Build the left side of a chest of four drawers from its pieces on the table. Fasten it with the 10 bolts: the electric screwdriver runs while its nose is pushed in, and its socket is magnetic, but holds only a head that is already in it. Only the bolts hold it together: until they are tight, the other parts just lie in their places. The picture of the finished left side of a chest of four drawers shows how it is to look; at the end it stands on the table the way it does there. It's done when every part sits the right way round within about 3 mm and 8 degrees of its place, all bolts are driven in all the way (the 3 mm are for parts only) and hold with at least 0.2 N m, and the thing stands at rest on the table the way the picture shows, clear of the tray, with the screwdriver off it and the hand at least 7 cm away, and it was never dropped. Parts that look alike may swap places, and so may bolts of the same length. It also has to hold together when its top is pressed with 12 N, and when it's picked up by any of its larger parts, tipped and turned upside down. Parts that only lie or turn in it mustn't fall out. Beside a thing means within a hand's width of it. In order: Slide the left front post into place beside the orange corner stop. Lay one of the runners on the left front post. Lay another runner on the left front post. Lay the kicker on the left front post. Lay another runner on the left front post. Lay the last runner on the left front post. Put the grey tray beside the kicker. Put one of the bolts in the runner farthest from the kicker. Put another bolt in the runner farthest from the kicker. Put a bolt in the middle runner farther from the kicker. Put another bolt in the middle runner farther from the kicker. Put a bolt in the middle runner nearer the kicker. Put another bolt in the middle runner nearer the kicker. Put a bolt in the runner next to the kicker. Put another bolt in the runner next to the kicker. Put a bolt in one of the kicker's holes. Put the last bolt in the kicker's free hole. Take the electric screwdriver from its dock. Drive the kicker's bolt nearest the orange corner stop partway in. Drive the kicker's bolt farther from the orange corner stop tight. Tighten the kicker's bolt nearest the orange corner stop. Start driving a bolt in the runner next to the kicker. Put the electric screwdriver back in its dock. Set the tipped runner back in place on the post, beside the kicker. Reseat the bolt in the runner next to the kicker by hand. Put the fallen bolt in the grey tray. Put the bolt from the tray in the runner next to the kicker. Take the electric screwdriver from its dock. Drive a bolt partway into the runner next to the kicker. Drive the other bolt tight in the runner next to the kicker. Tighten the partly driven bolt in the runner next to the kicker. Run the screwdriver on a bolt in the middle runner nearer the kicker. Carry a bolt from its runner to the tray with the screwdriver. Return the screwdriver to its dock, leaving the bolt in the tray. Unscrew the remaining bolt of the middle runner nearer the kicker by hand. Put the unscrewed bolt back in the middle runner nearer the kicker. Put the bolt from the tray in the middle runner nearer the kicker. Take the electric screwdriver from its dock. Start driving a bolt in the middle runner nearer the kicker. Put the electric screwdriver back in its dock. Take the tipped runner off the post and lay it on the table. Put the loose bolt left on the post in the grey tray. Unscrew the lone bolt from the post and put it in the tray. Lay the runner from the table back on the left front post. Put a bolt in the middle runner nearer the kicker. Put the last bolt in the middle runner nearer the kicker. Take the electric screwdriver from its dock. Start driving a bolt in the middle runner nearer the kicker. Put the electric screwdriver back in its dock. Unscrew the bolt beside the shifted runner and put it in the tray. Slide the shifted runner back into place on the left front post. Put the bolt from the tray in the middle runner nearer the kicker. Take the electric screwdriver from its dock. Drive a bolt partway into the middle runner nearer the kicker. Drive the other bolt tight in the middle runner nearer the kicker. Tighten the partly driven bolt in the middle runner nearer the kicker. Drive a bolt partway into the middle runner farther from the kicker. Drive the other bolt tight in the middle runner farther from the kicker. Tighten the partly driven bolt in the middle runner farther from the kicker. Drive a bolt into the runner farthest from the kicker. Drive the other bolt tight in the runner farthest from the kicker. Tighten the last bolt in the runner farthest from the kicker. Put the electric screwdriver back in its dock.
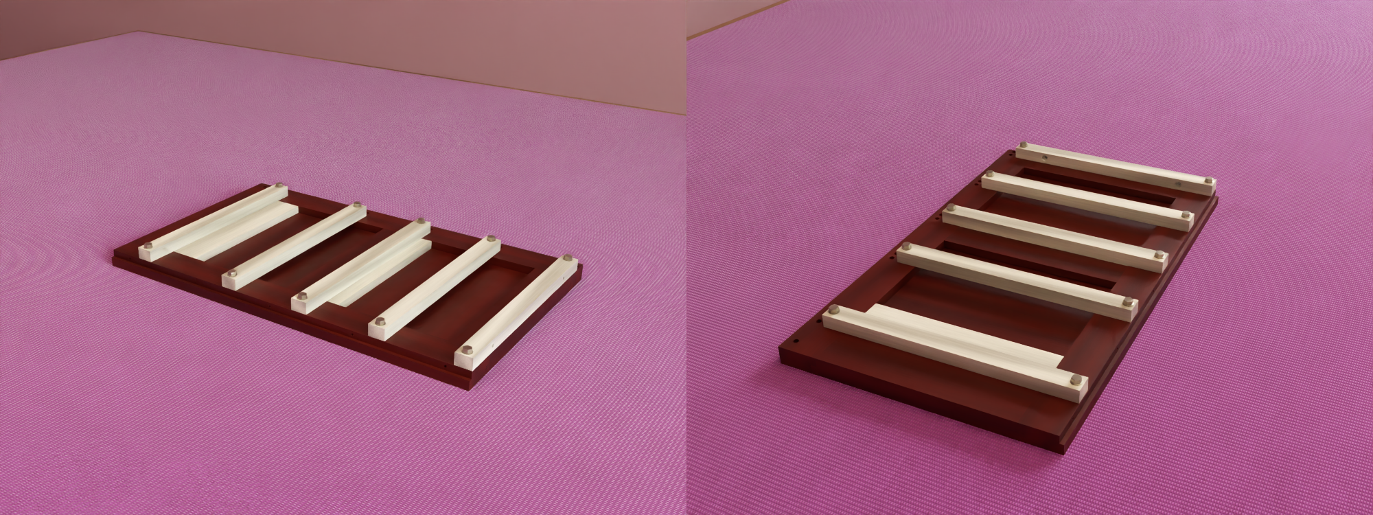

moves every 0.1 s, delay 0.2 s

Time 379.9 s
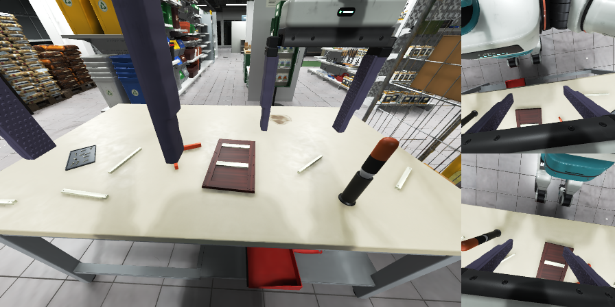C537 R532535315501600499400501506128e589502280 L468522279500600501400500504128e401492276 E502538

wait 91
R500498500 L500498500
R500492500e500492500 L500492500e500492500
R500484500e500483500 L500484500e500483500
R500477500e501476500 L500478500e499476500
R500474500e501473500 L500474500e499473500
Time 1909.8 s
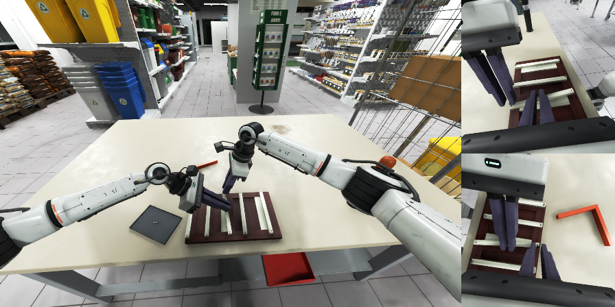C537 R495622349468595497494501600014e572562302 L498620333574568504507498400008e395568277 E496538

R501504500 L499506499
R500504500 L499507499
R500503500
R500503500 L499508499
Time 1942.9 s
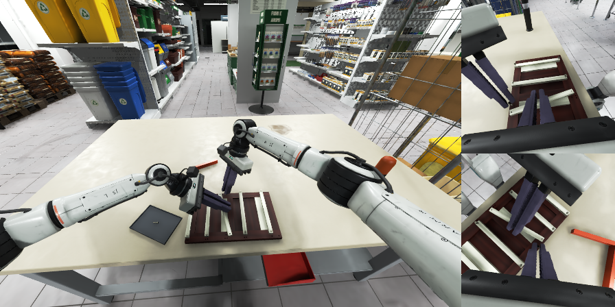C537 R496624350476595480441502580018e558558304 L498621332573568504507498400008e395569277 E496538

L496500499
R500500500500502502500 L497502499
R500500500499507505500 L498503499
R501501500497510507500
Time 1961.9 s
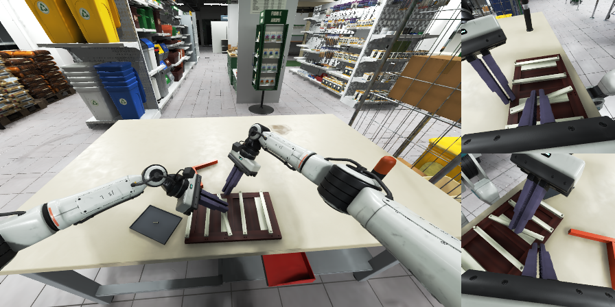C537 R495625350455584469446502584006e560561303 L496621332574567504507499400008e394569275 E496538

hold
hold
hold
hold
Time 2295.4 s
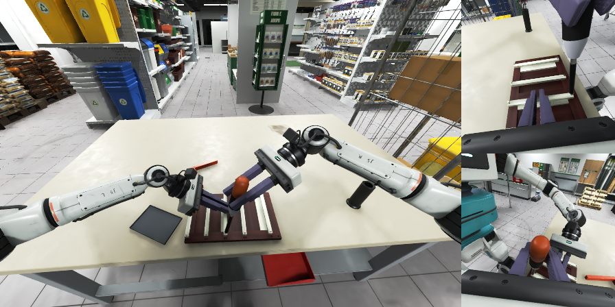C537 R499584311418545463460502592036e608563285 L497621332574567504506499400008e394566277 E496538

R495502498501500498500
R491501497501500495500
R489501496502500493500
R487502494504500492500
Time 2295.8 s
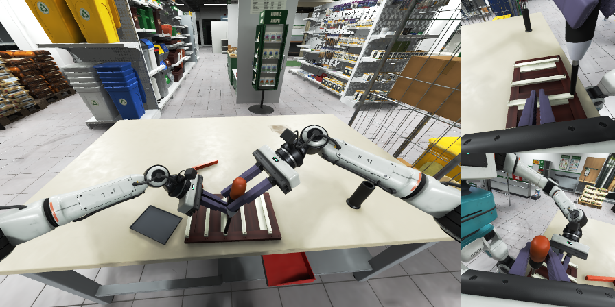C537 R497585311419547464460502592036e608562286 L497621332574567504506499400008e394566277 E496538

R487502494504500491500
R488502495503499492500
R490503497502499493500
R494503498502500496500
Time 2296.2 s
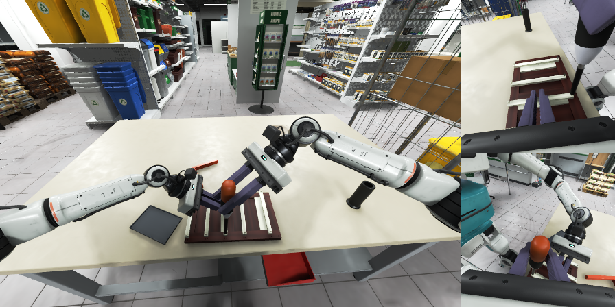C537 R492584308427559467460502592036e604558290 L497621332574567504506499400008e394566277 E496538

R498502499
hold
hold
hold
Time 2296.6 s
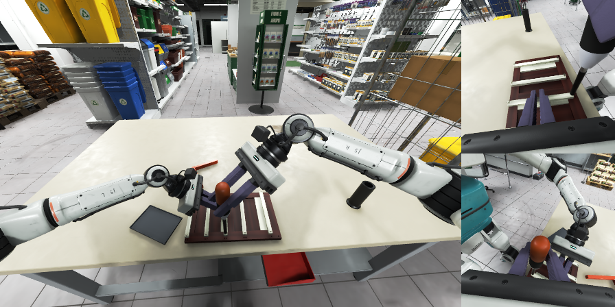C537 R490585307430564468460501592036e602555293 L497621332574567504506499400008e394566277 E496538

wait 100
R500502501
R500503501
R500503501
R500504501
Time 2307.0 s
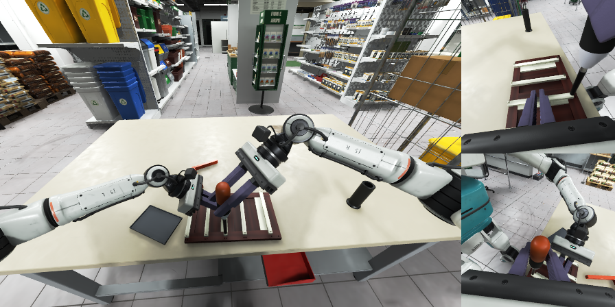C537 R490585307430564468460501592036e602556293 L497621332574567504506499400008e394566277 E496538

hold
R501504501
hold
R500504501
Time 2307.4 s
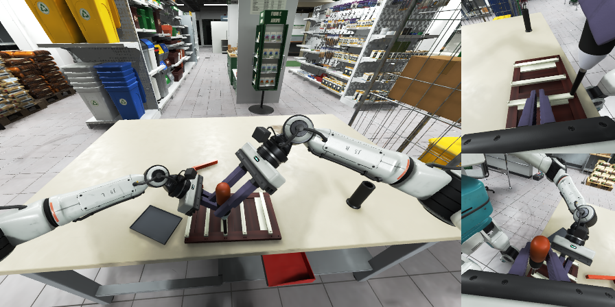C537 R490586307430564468460502592036e602556293 L497621332574567504506499400008e394566277 E496538

R500504501500500499500
R500504501
hold
R501505501
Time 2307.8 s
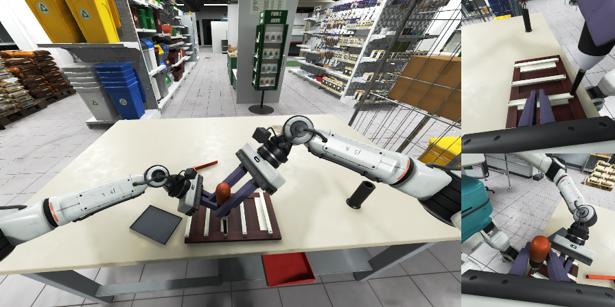C537 R490586308430563468460502592036e602556293 L497621332574567504506499400008e394566277 E496538

hold
hold
R500504501
hold
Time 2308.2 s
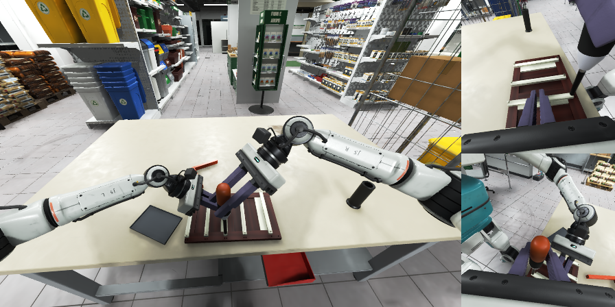C537 R490586308430563468460502592036e602556293 L497621332574567504506499400008e394566277 E496538

hold
hold
hold
hold
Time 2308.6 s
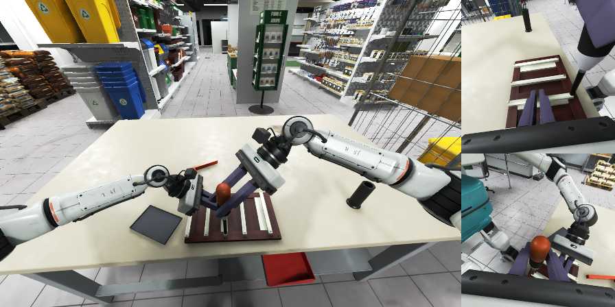C537 R490586308430563468460502592036e602556293 L497621332574567504506499400008e394566277 E496538

hold
hold
hold
hold
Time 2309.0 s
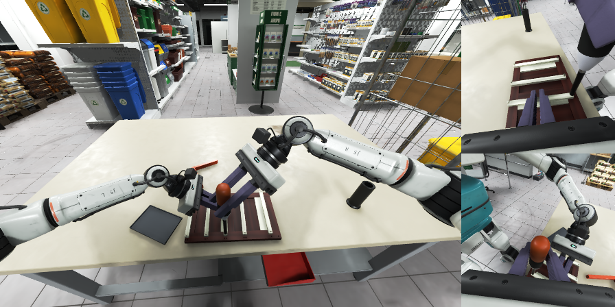C537 R490586308430563468460502592036e602556293 L497621332574567504506499400008e394566277 E496538

hold
hold
hold
hold
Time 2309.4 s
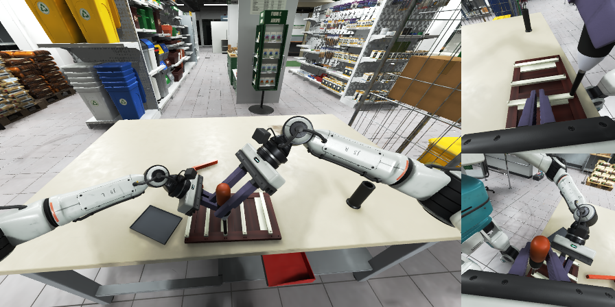C537 R490587308430563468460502592036e602556293 L497621332574567504506499400008e394566277 E496538

R500502501
R500501500
hold
hold
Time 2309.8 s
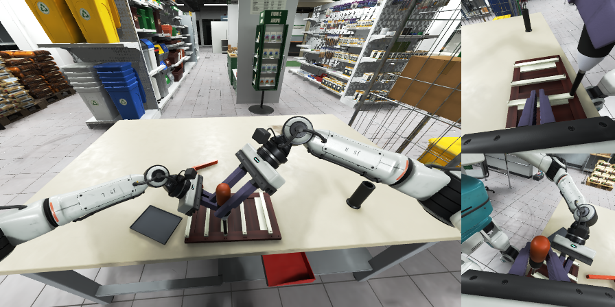C537 R490587308430563468460502592036e602556293 L497621332574567504506499400008e394566277 E496538

hold
hold
hold
hold
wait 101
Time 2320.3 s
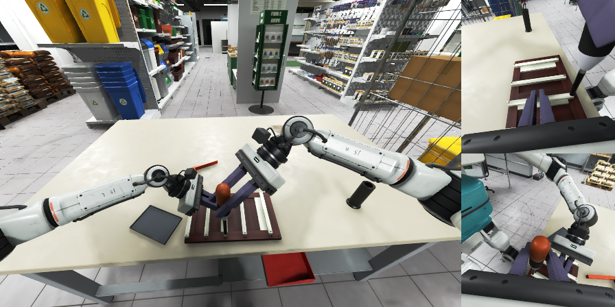C537 R490586307430564468460501592036e602556293 L497621332574567504506499400008e394566277 E496538

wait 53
R500501501
R500499501
R500498501e500495501
R500496501
R500494500
R500491500
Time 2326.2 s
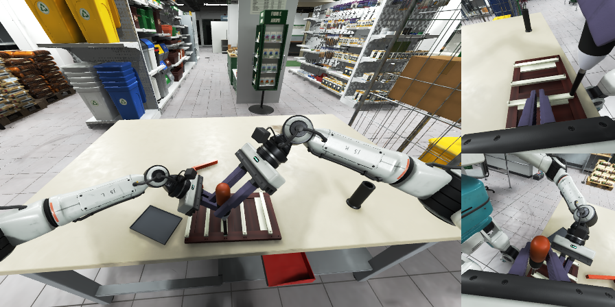C537 R490586307430564468460502592036e602555293 L497621332574567504506499400008e394566277 E496538

R501490502
R503488506500501501500
R509488514499503502500
R520492528498507504500
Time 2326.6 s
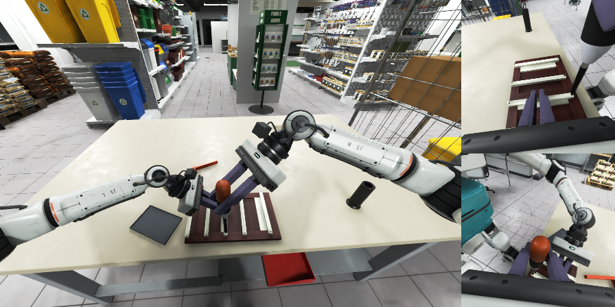C537 R490583308430564468460502592036e602554293 L497621332574567504506499400008e394566277 E496538

R528496540498509506500
R531498545498509507500
R523498546498508507500
R506498547498506506500
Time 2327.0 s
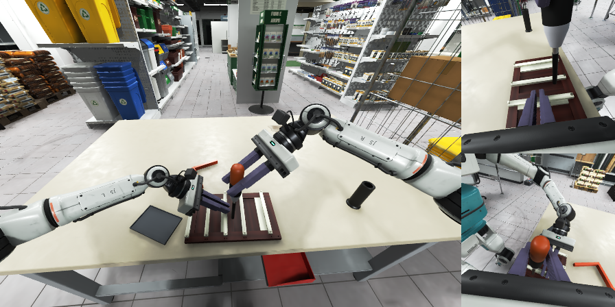C537 R500580321423558474470502595036e606554290 L497621332574567504506499400008e394566277 E496538

R492499547498503506500
R484499547499501506500
R484501539499501506500
R489505523
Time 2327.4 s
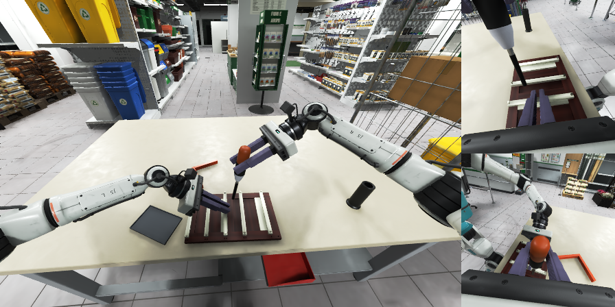C537 R502579341416549478476503597036e601557293 L497622332574567504506499400008e394566277 E496538

R494507510
R497505504500500500500
R499503502
R500502500
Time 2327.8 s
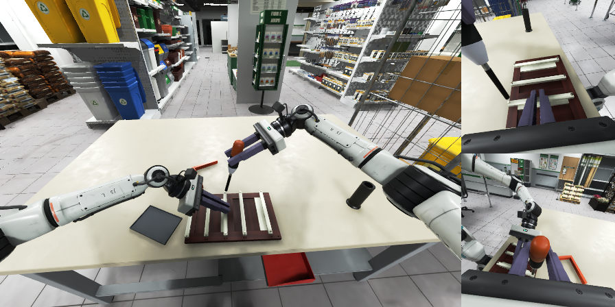C537 R498582350414545478476502597036e590558298 L497621332574567504506499400008e394566277 E496538

hold
hold
hold
hold
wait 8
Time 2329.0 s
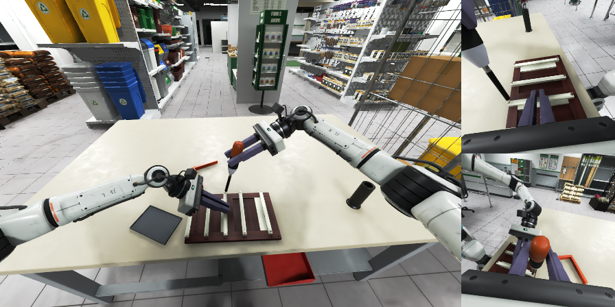C537 R498583350414545478476502597036e590558298 L497621332574567504506499400008e394566277 E496538

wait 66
R500500500
R500502499501500500500
R500505499502499500500
R500505499
R500504500
hold
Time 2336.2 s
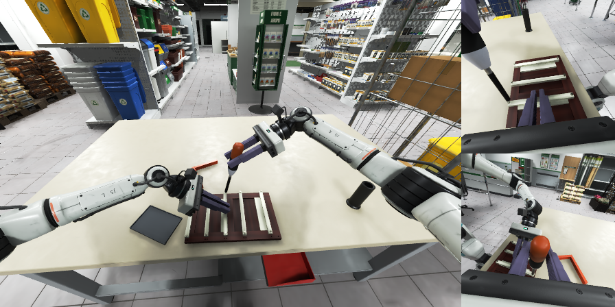C537 R498584350414546478475501597036e590559298 L497622332574567504506499400008e394566277 E496538

R499501501
R498502502
R498502503
R499502501
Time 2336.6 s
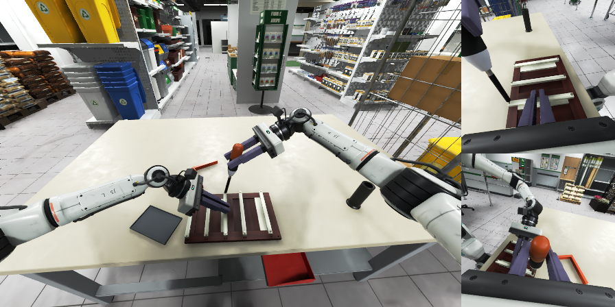C537 R497584350414545478475501597036e590559298 L497622332574567504506499400008e394566277 E496538

R499502498
R498502498501500499500
R495502499501500497500
R491501499501500495500
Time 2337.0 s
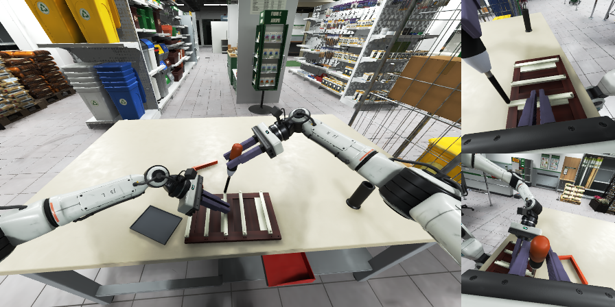C537 R497585350414545478475500597036e589560298 L497621332574567504506499400008e394566277 E496538

R488502498501500492500
R486502497502500491500
R486503497502500491500
R488502497502500492500
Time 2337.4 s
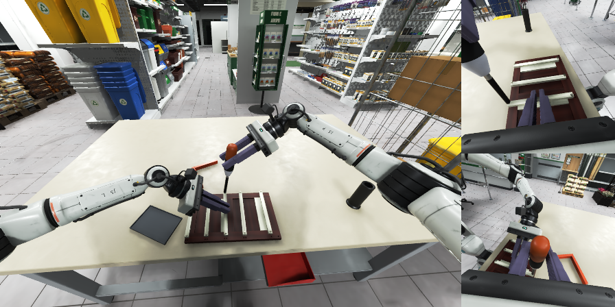C537 R493585349418554479475501597036e588557300 L497622332574567504506499400008e394566277 E496538

R490502497502500493500
R494501499501500496500e496491503
hold
hold
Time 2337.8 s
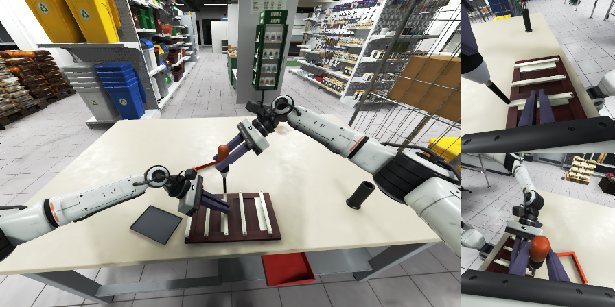C537 R488586348426564481476500597036e585552302 L498621332574567504506499400008e394566277 E496538

hold
hold
hold
hold
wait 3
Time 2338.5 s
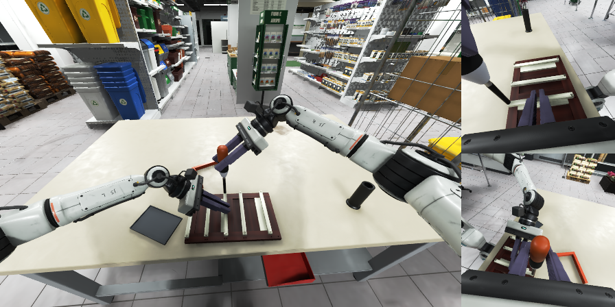C537 R488586348426564481475500597036e584551302 L498622332574567504506499400008e394566277 E496538

hold
hold
hold
hold
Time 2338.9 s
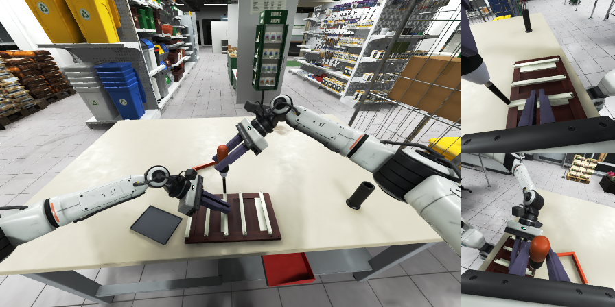C537 R488586348426564481475500597036e584551302 L498622332574567504506499400008e394566277 E496538

hold
hold
hold
hold
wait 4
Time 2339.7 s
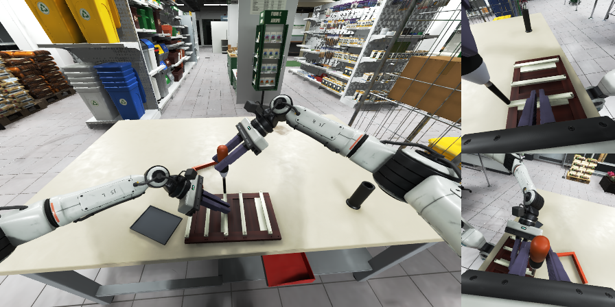C537 R488586348426564481475500597036e584551302 L498622332574567504506499400008e394566277 E496538

hold
hold
hold
hold
hold
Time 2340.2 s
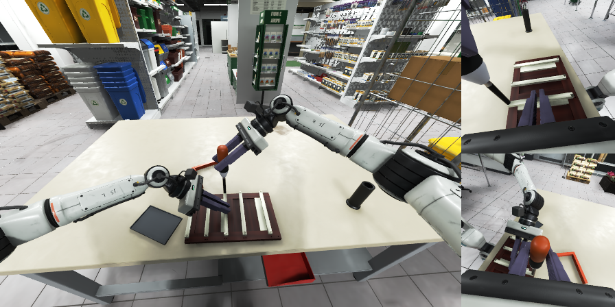C537 R488586348426564481475500597036e584551302 L498622332575567504506499400008e394566277 E496538

hold
hold
hold
hold
hold
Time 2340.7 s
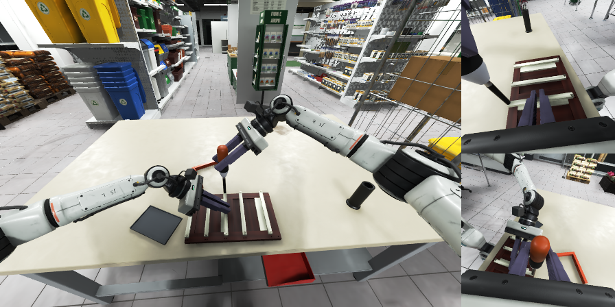C537 R488586348426564481475500597036e584551302 L498622332575567504506499400008e394566277 E496538

hold
hold
hold
hold
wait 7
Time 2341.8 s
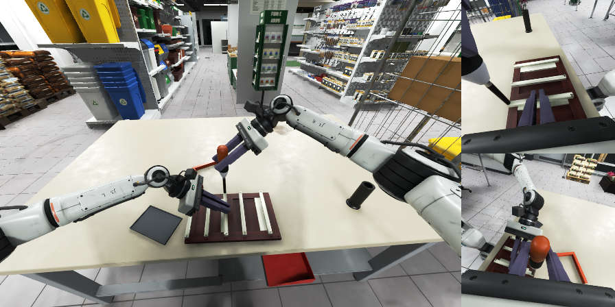C537 R488586348426564481475500597036e584551302 L498622332575567504506499400008e394566277 E496538

hold
hold
hold
hold
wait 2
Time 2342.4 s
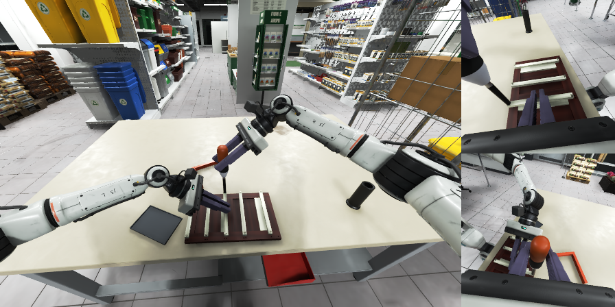C537 R488586348426564481475500597036e584551302 L498621332575566504506499400008e394566277 E496538

hold
hold
hold
hold
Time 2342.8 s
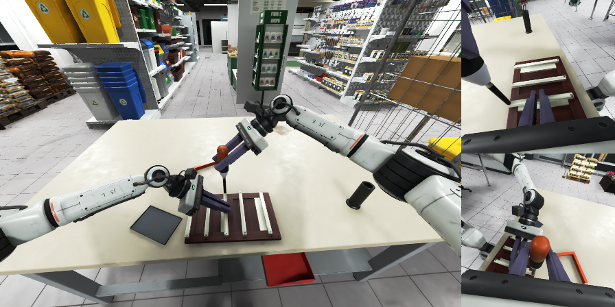C537 R488586348426565481476500597036e584551302 L498621332575566504506499400008e394566277 E496538

hold
hold
hold
hold
hold
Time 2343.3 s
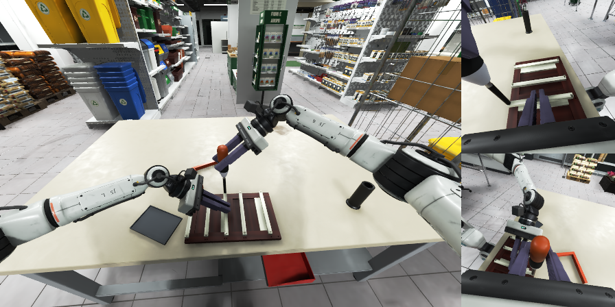C537 R488586348426565481475500597036e584551302 L498621332575566504506499400008e394566277 E496538

R500501501
hold
hold
hold
hold
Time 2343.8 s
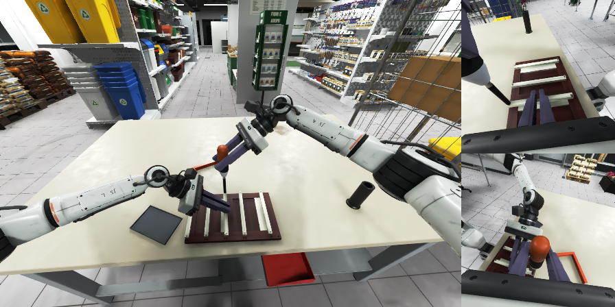C537 R488586348426564481475500597036e584551302 L498621332575566504506499400008e394566277 E496538

hold
hold
hold
hold
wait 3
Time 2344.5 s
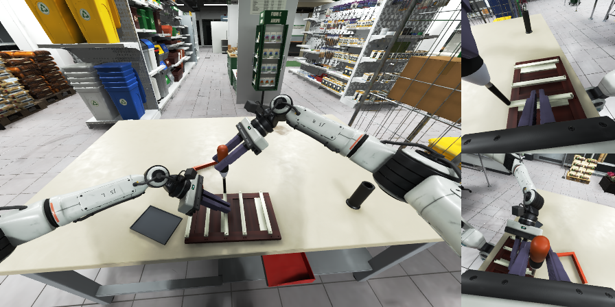C537 R488586348426564481475500597036e584551302 L498621332575566504506499400008e394566277 E496538

hold
hold
hold
hold
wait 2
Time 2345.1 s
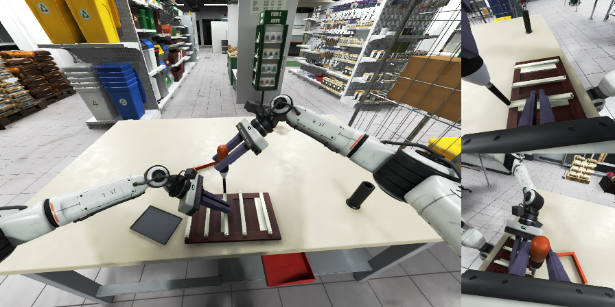C537 R488586348426564481475500597036e584551302 L498621332575566504506499400008e394566277 E496538

hold
hold
hold
hold
hold
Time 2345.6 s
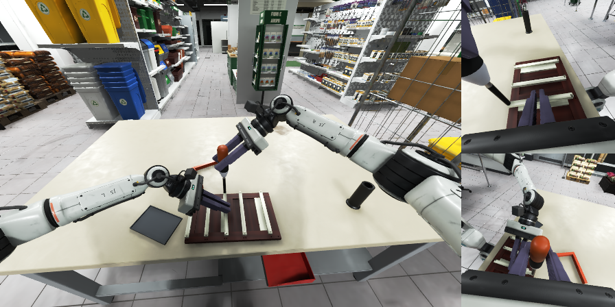C537 R488586348426564481475500597036e584551302 L498621332575566504506499400008e394566277 E496538

hold
hold
hold
hold
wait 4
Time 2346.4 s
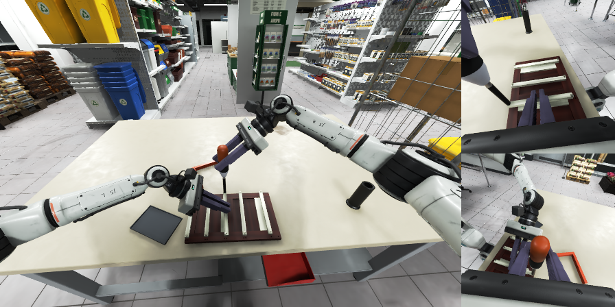C537 R488586348426564481475500597036e584551302 L498621332575566504506499400008e394566277 E496538

hold
hold
hold
hold
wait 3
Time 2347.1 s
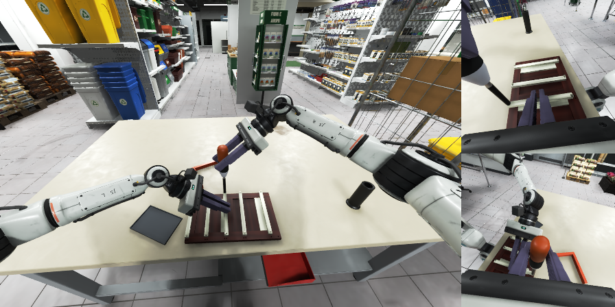C537 R488586348426564481475500597036e584551302 L498621332575566504506499400008e394566277 E496538

hold
hold
hold
hold
hold
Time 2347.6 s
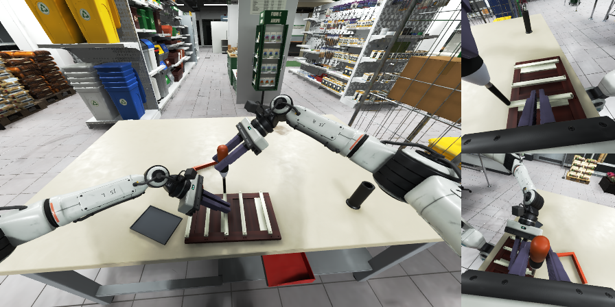C537 R488586348426564481475500597036e584551302 L498621332575566504506499400008e394566277 E496538

hold
hold
hold
hold
hold
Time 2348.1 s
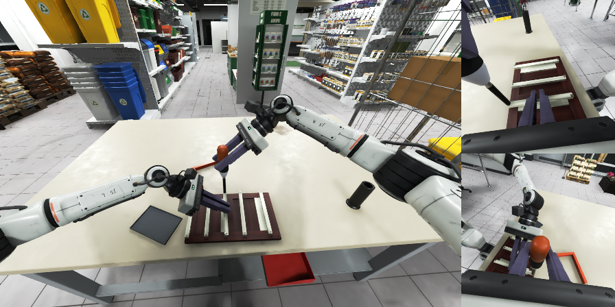C537 R488586348426564481475500597036e584551302 L498621332575566504506499400008e394566277 E496538

hold
hold
hold
hold
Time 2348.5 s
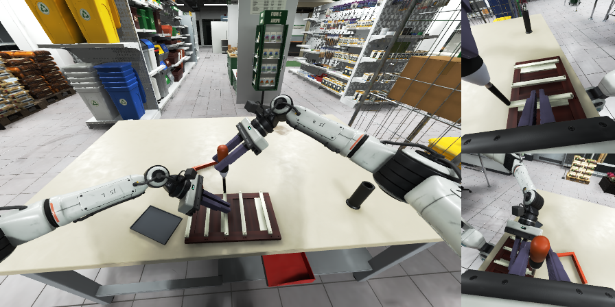C537 R488586348425564481475500597036e584551302 L498621332575566504506499400008e394566277 E496538

hold
hold
hold
hold
hold
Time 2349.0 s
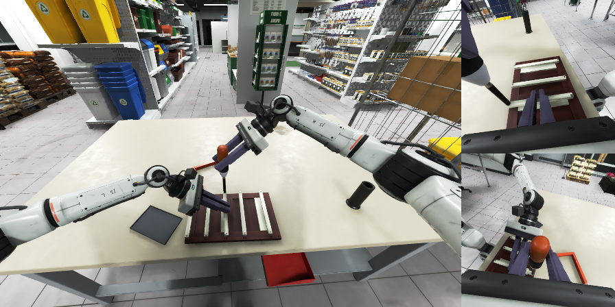C537 R488586348425564481475500597036e584551302 L498621332575566504506499400008e394566277 E496538

hold
hold
hold
hold
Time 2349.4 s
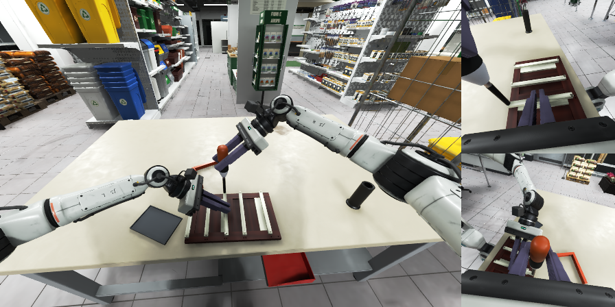C537 R488586348425564481475500597036e584551302 L498621332575566504506499400008e394566277 E496538

hold
hold
hold
hold
